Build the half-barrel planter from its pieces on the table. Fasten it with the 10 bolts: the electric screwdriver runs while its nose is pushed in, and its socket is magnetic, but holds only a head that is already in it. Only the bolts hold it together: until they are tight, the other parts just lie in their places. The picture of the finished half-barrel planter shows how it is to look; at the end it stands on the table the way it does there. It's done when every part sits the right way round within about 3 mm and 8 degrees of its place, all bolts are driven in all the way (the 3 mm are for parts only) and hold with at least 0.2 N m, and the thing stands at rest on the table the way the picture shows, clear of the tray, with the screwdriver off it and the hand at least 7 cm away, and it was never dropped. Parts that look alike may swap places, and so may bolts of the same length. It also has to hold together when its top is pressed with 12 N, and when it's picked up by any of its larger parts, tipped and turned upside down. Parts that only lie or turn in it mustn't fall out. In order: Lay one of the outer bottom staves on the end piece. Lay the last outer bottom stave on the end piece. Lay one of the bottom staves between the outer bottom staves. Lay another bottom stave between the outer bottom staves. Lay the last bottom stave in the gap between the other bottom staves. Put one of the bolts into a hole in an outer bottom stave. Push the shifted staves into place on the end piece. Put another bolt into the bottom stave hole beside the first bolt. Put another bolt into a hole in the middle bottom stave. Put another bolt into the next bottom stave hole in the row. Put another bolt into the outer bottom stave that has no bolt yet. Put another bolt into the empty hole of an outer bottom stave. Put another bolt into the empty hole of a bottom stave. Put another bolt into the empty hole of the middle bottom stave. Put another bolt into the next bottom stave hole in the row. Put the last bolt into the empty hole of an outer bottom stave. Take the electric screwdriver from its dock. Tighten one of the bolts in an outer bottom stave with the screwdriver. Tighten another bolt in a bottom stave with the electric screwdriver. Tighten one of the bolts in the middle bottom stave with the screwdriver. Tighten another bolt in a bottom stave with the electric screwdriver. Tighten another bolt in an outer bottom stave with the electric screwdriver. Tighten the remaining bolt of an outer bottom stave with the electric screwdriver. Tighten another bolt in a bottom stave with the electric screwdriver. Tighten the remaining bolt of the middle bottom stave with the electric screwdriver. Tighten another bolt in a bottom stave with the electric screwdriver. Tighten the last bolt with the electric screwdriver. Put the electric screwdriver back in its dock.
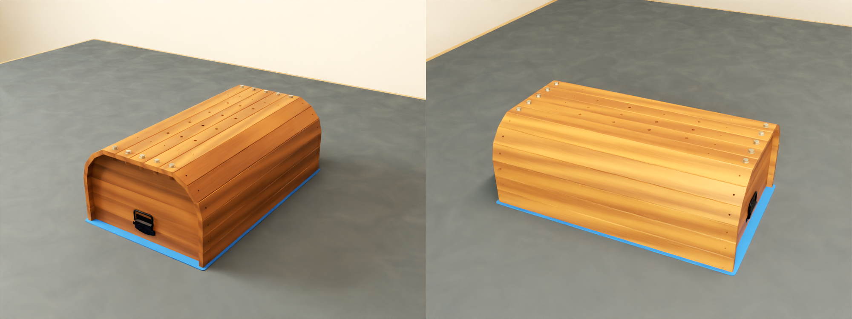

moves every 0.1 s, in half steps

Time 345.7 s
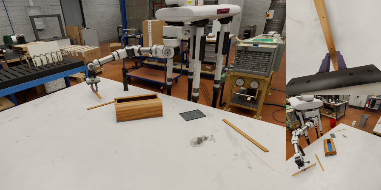C525 R389654608500600500413500452021e473575636

B492526500
B494518500
B497509500
hold
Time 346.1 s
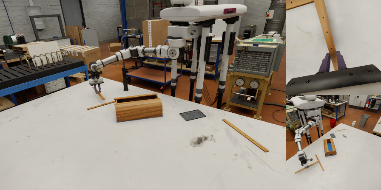C525 R396654603500600501413500452021e480575631

hold
hold
hold
hold
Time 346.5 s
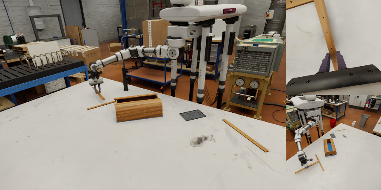C525 R395654603500600500413500452021e479575631

hold
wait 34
R502498499
R507494492500506500500
R514486484500512500500
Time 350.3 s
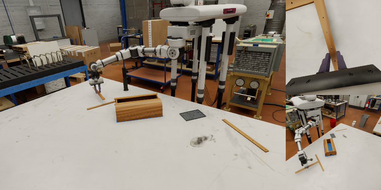C525 R396653602500600500412500453021e480575631

R525476470500522500500
R534470457500530500500
R546468444500540500500
R555468435499546498500
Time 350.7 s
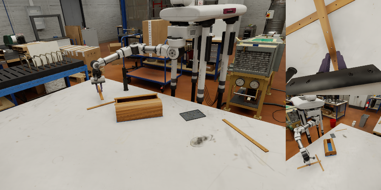C525 R403648594500600501404500472021e482570635

R559470429499550498500
R561470428499550498500
R559472429500550500500
R559472429500550500500
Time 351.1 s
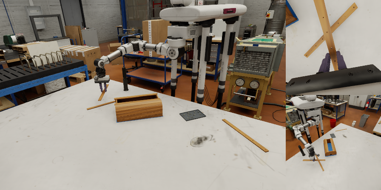C525 R415642580500600501400500507021e483563636

R558472427499550498500
R560472426499550498500
R561474428500552500500
R562478430500552500500
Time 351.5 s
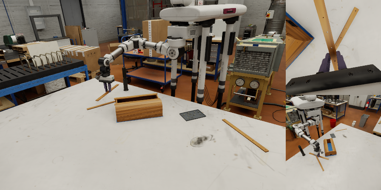C525 R427636565500600501409500542021e483557634

R559478429497550499500
R558478427499550498500
R558480427500550500500
R558480427500550500500
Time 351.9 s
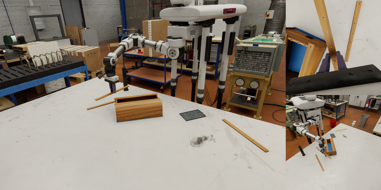C525 R439632551500600500430500571021e480551628

R559482429500550500500
R560482431499550498500
R557486434499548498500
R549488441500544500500
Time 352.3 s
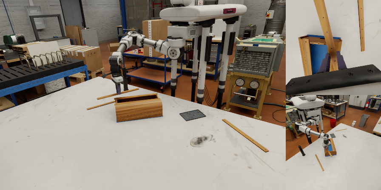C525 R451628537500600500458500591021e478547620

R543494450500538500500
R534498459500530500500
R525502470500522500500
R516502479500514500500
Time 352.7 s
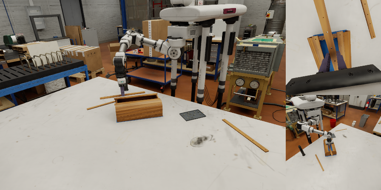C525 R459628528500600500480500598021e476544613

R510502488500508500500
R507502492499506498500
hold
hold
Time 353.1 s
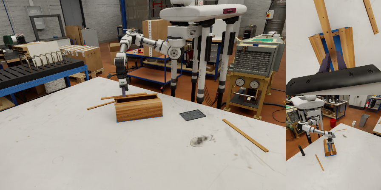C525 R460628526500600500485500599021e475544611

R500500500
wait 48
R502500499
R514504497
R534506497
R559512494501500502500e499500498
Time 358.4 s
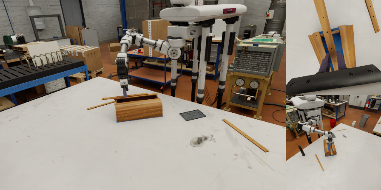C525 R463629526500600500485500599021e475544611

R576514492
R579516493
R567514496
R546514498
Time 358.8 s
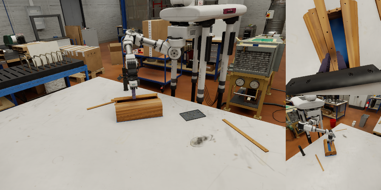C525 R478632525499600500485500599021e475543609

R526516499
R513516498
R504514500
R500510500
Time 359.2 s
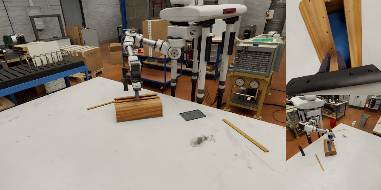C525 R482635524500600500485500599021e474544608

hold
R500502500
R500500500500500500514
R500500500500500500507
hold
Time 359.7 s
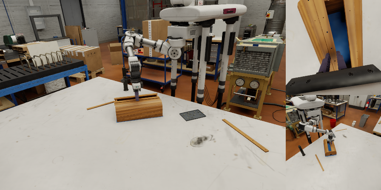C525 R482636524500600500485500599021e474545608

hold
hold
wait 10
R500496500
R500488500
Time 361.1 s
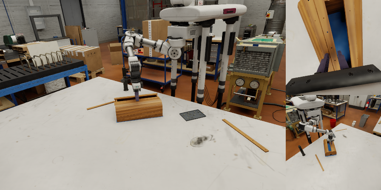C525 R482635524500600500485500599028e474545608

R501482502498500501503
R501486502496500500500
R499494503490502498500
R499500503482500495500
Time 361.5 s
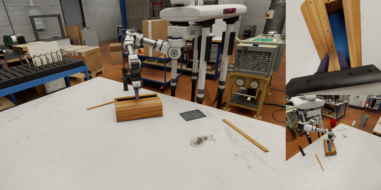C525 R482633525500600497485503599028e475544611

R498502505471500494503
R499502507459500493495
R498502510452500492500
R500500509447500492500
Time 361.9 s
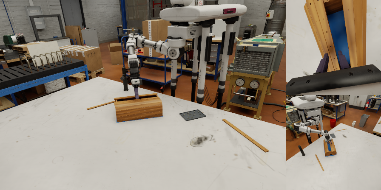C525 R482633526505596471486529595031e481553630

R499498507447500492505
R498496510450500493500
R498496510454500493500
R497498508460500495500
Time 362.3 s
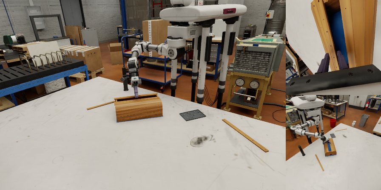C525 R482633528509579440488561578026e495571650

R499500503469500495500
R499504498479502497500
R502510490488500497500
R503518483
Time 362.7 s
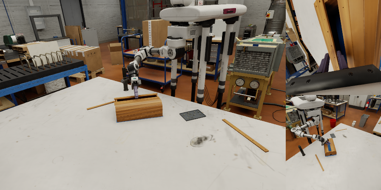C525 R482633527511567427490574567026e502583656

R503520479
R503516483
R504510489
R502506495
